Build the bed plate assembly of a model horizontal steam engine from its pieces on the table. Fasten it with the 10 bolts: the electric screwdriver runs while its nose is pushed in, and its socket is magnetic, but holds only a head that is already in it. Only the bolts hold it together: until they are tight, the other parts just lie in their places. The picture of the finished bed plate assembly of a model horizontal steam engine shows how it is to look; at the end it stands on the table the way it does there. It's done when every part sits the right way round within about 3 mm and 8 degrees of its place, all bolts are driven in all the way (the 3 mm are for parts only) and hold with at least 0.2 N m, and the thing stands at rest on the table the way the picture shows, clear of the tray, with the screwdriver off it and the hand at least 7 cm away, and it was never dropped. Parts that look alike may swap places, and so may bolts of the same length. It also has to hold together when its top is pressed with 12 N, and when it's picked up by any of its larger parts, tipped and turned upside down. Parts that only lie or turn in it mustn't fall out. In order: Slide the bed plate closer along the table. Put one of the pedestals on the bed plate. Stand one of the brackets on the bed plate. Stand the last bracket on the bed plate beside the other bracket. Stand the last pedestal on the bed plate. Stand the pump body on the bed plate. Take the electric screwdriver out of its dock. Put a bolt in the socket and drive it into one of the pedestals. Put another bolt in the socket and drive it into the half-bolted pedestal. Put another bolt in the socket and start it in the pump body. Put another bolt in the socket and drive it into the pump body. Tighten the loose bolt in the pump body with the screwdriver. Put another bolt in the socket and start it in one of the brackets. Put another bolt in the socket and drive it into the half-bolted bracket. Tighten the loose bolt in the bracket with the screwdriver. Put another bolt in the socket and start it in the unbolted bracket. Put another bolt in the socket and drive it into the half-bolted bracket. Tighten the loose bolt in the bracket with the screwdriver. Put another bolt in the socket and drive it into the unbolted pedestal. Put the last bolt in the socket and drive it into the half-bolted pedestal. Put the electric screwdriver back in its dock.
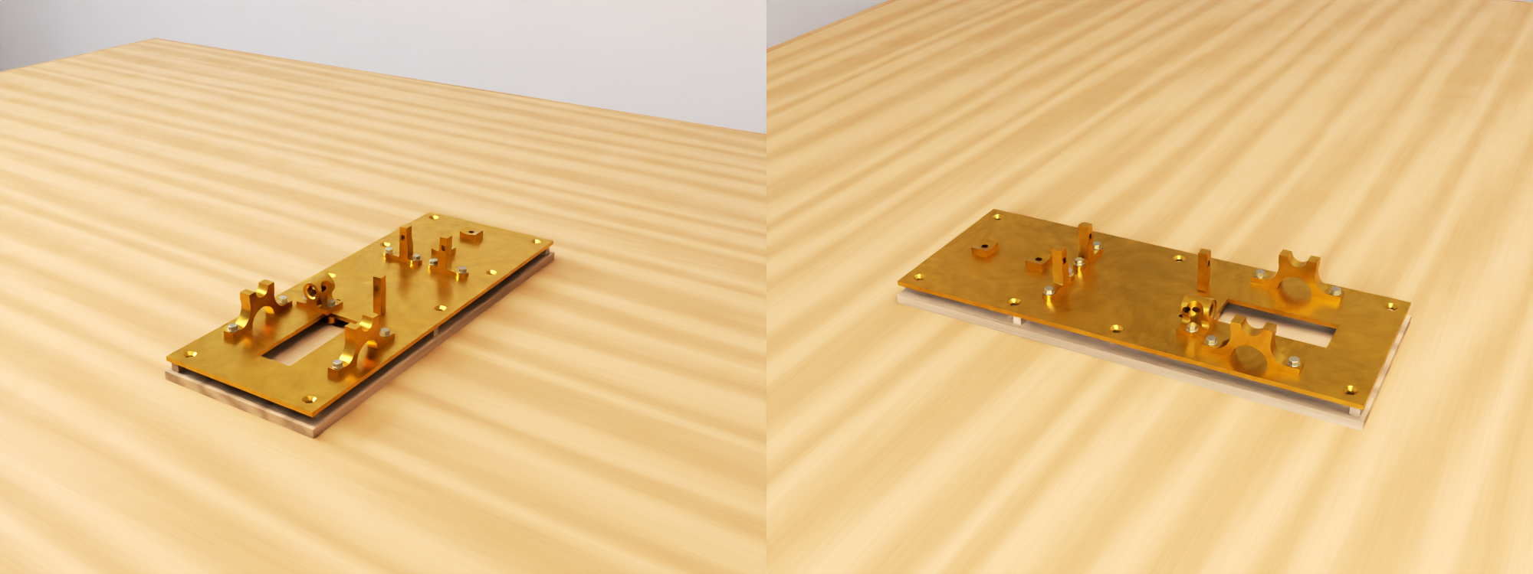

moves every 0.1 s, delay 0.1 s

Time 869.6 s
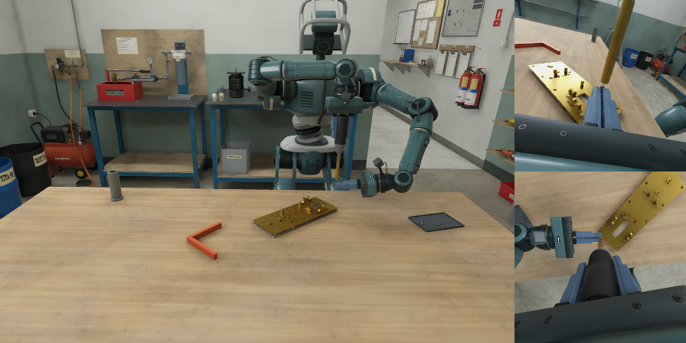C521 R569577525501600497400501496037e502527562 L568621526404517521521500598002e651562563

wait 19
L500499500
L500497501
L500494501
L500493500500501500500
L500495499
L500495499
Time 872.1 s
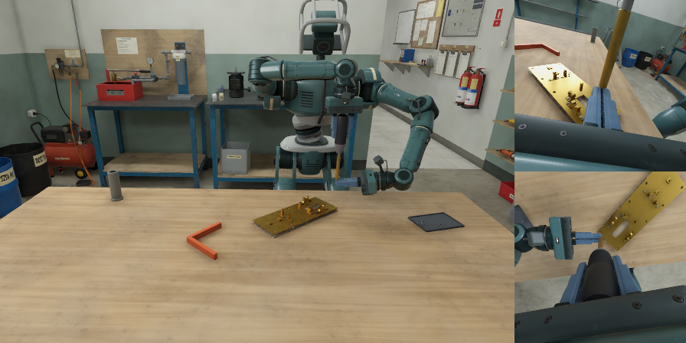C521 R570577525501600497400501496037e502527562 L568619526404517521522499598002e651560563

L500494500
L499493500500500502500
L499493500500500504500
L499494500501500507500
L499495499502500510500
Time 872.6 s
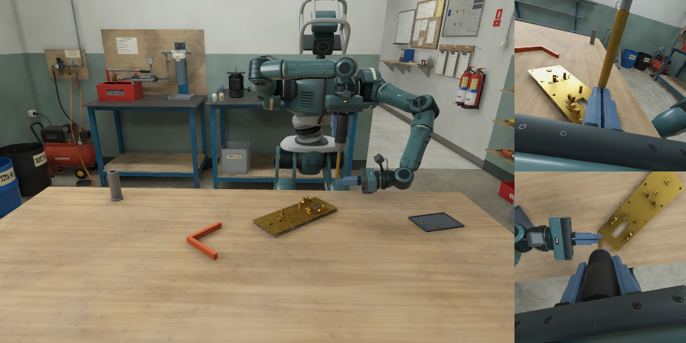C521 R569576525500600497400500496037e502527562 L568617526403513522522500598002e652561563

L499496499502500510500
R500503501 L499498500502499509500
L499497500501499507500
hold
L500499500500500499500
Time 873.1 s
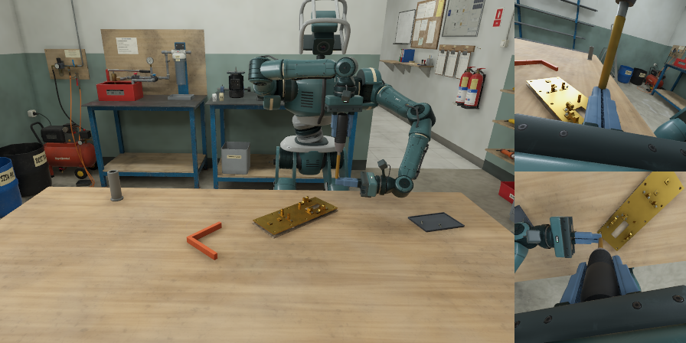C521 R569576525500600497400500496037e502527562 L568616526402500521521500598001e651568564

L500499500499500496500
L500499500499500495500
L500501501499500495500
L500503500
L500503500
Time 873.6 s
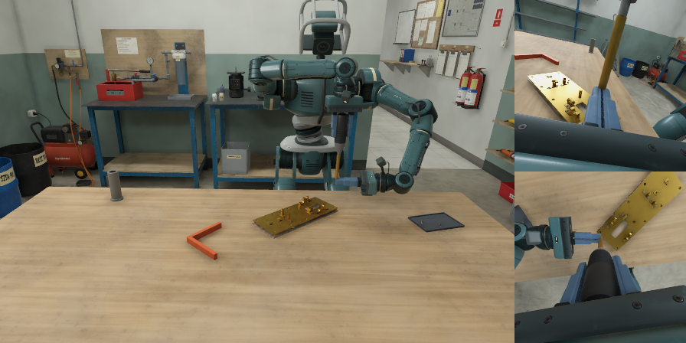C521 R569576525500600497400500496037e502527562 L568617526403508521521500598001e651564564

L500503500
hold
hold
hold
hold
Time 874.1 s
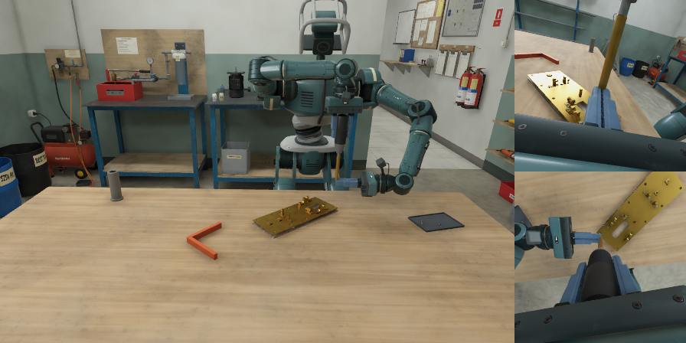C521 R569577525500600497400500496037e502527562 L568618526403508521521500598001e651565564

hold
hold
hold
hold
hold
hold
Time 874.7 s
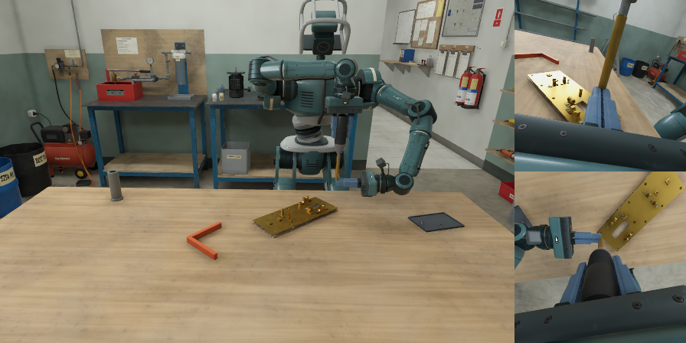C521 R569577525500600497400500496037e502527562 L568618526403508521521500598001e651565564

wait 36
L499500500500500499515
L499500500500500499511
hold
hold
R500498500 L499501500500500500506
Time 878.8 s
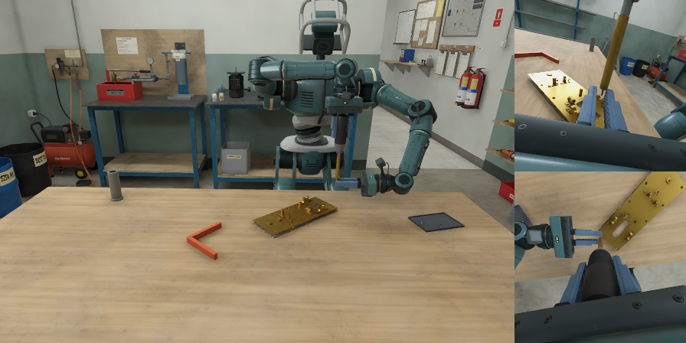C521 R569577525501600497400501496037e502527562 L567618526403509521521500598012e651564563

R498491499 L493502497500499498500
R494484498 L485504494499498496512
R481487493 L476508490499497494500
R468495487 L470512487499496491519
R458500484 L464514485498495489500
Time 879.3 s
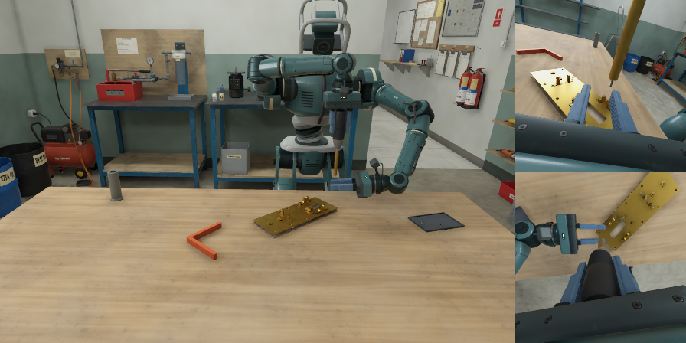C521 R564572523501600497400501496037e497526563 L560621522403516518518499598035e643564561

R454500483 L460513482498494488517
R453498482 L459513481498494488500
R453497481 L461513481499495488500
R454496481 L466512485499495490500
R456497482 L472509488499495492500
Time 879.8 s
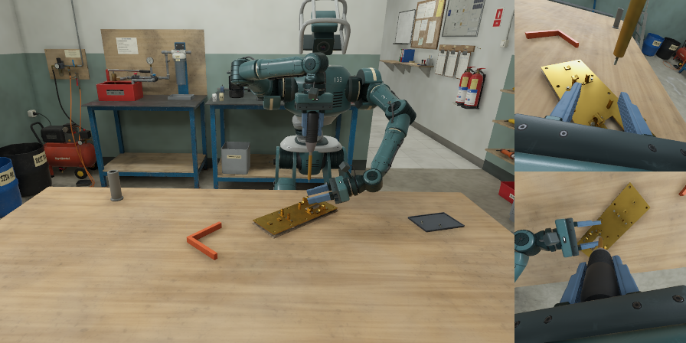C521 R538572512501600498400501496037e482529566 L538628512408537509509499600056e623564559

R464503485 L480506491500497494500
R472511488 L486504494500498495500
R485516493 L493502498
R496518499
R501518501
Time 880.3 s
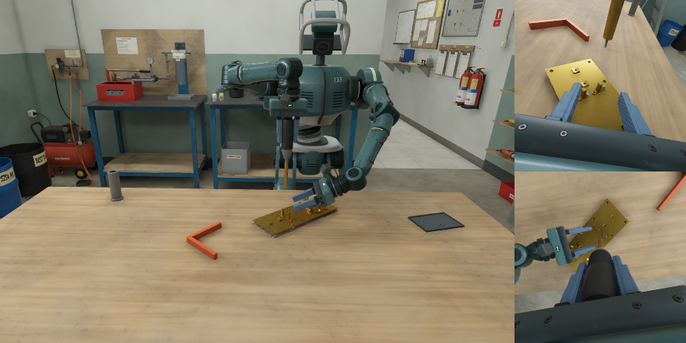C521 R523578506501600497400501496037e477533567 L530631509411545504504499600056e615565560

R500518501 L500500500
R499518500
R499518500e498505500
R500517501
R501517502
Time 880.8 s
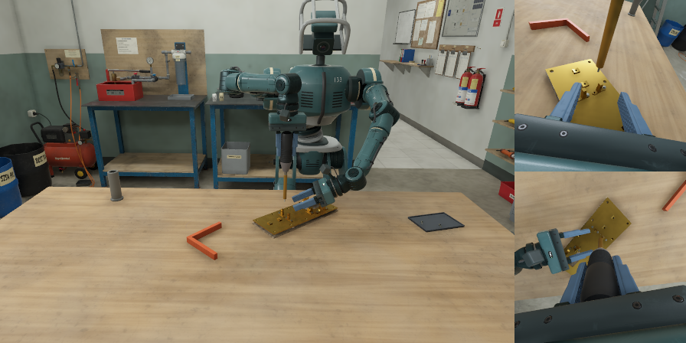C521 R523589506501600497400500496037e475537567 L530631509411545504504499600056e615565560

R501518501
R501517501
R501515501
R501513500
R500507500
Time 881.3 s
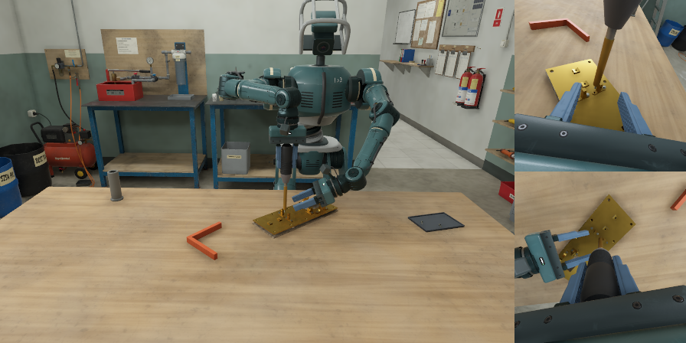C521 R523598507501600497400500496037e475542567 L530631509411545504504499600056e615565560

hold
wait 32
R500499500
R499499500
R499500500
R499501500
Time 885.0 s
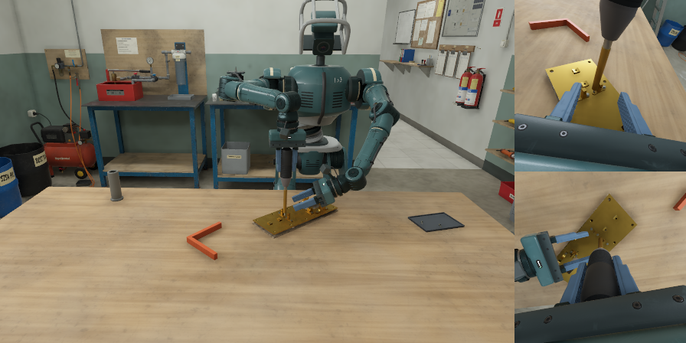C521 R523600507501600497400500496037e474542567 L530631509411545504504499600056e615565560

R499501500
R500501500
R500501501
R501502501
hold
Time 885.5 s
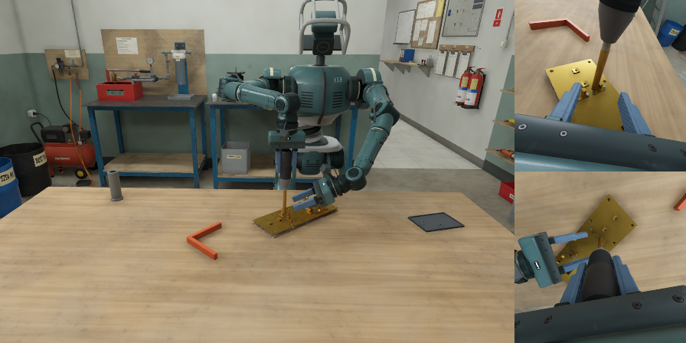C521 R523601507500600497400500496037e474543567 L530631509411545504504499600056e615565560

R501503500
hold
hold
hold
hold
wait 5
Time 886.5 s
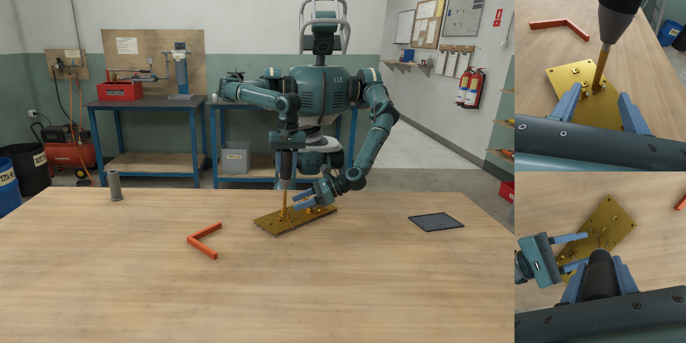C521 R523601507500600497400500496037e474543566 L530631509411545504504499600056e615565560

hold
hold
hold
hold
hold
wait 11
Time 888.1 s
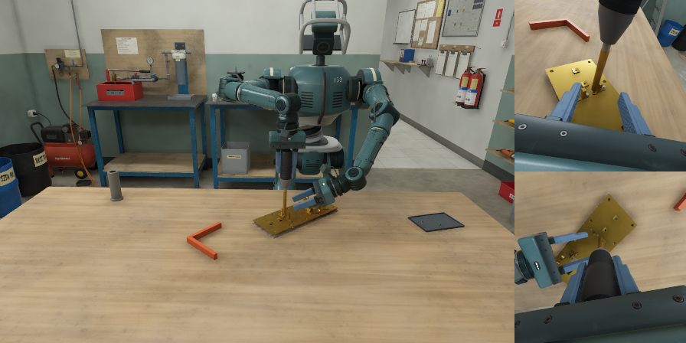C521 R523601507500600497400500496037e474543566 L530631509411545504504499600056e615565560

hold
hold
hold
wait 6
R500499500
R499497500
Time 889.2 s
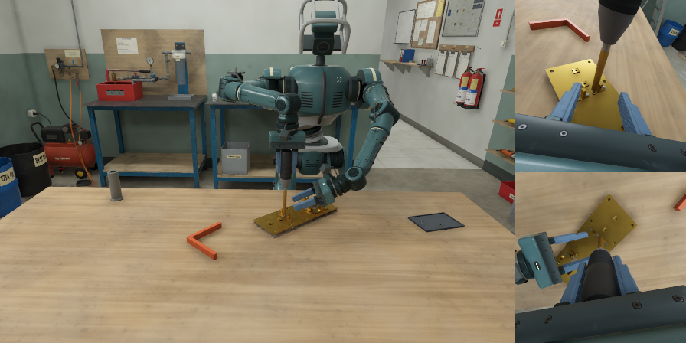C521 R523601507500600497400500496037e474543566 L530631509411545504504499600056e615565560

R499497501
hold
R500498501
hold
R500501500
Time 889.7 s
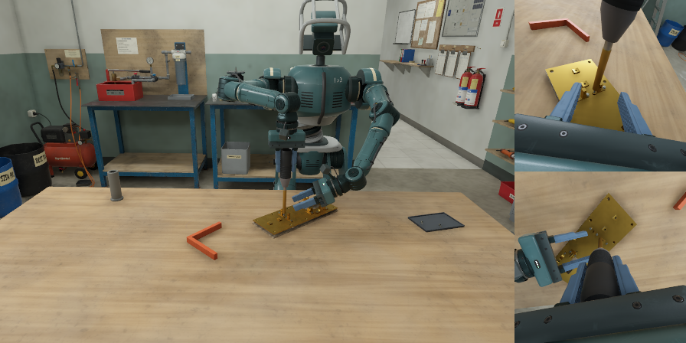C521 R523600507501600497400500496037e474543567 L530631509411545504504499600056e615565560

R500502500
R500502500
R501501500
hold
hold
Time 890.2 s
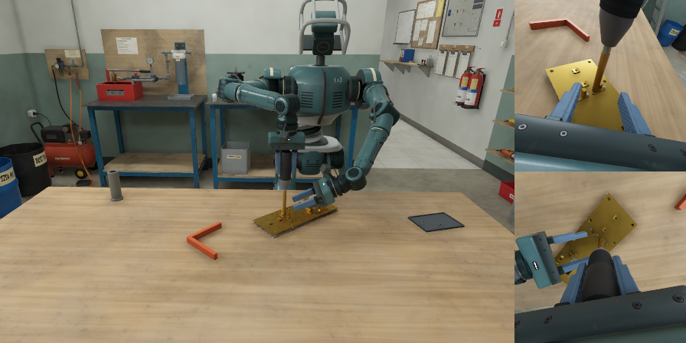C521 R523602507500600497400500496037e474543567 L530631509411545504504499600056e615565560

hold
hold
hold
hold
hold
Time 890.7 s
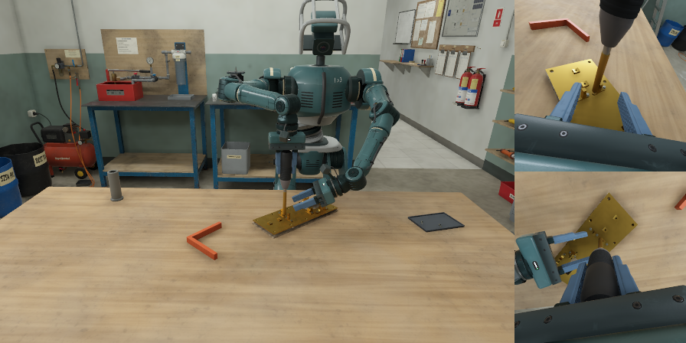C521 R523602507500600497400500496037e474543567 L530631509411545504504499600056e615565560

hold
hold
hold
hold
hold
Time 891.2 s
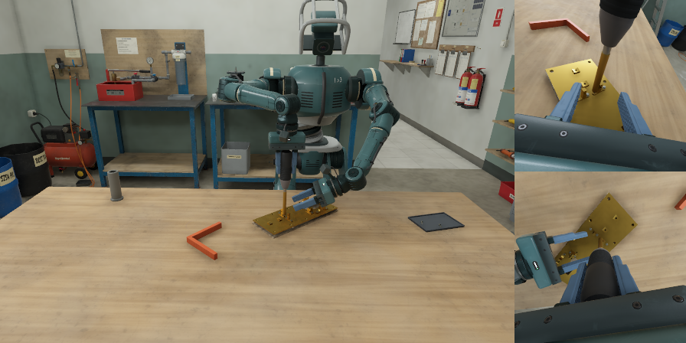C521 R523602507500600497400500496037e474543567 L530631509411545504504499600056e615565560

hold
hold
hold
hold
hold
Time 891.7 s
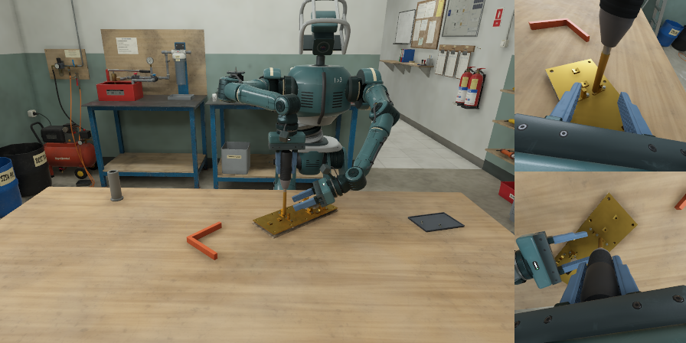C521 R523602507500600497400500496037e474543567 L530631509411545504504499600056e615565560

hold
hold
hold
hold
hold
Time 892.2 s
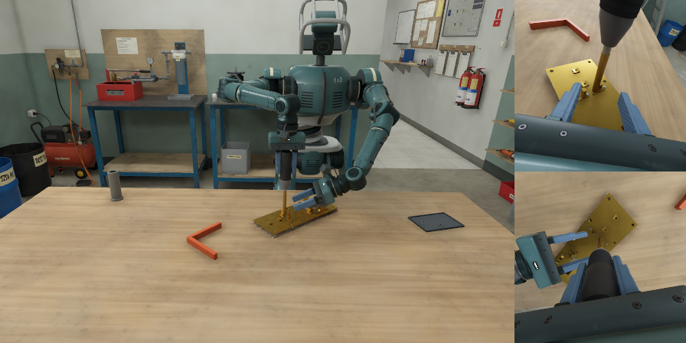C521 R523602507500600497400500496037e474543567 L530631509411545504504499600056e615565560

hold
hold
hold
hold
R500499500
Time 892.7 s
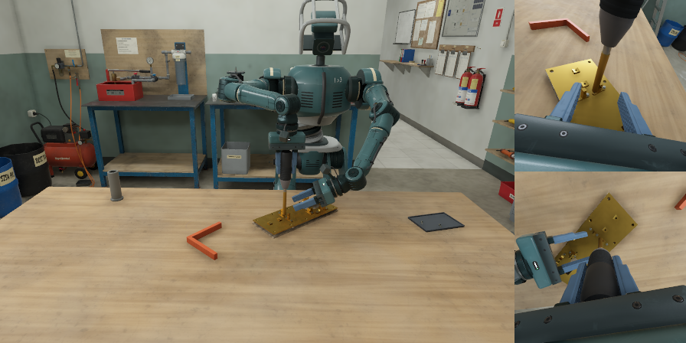C521 R523602507500600497400500496037e474543567 L530631509411545504504499600056e615565560

R499500500
hold
R500500500
R501500500
hold
